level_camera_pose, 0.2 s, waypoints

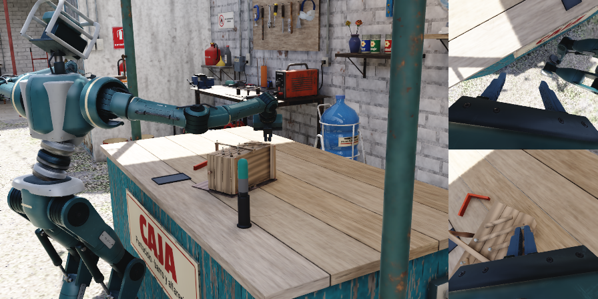R 162 410 1830, 5 78 62, 100 0 -9, 6. L -658 326 2193, 33 94 -9, -26 0 -96, 69. Base. Camera 599, -1 24 97, 100 3 0
R540603707505578562600500491006 L336581798533594491474500404069 B500500500

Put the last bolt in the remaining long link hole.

R541603709505578562600500491000
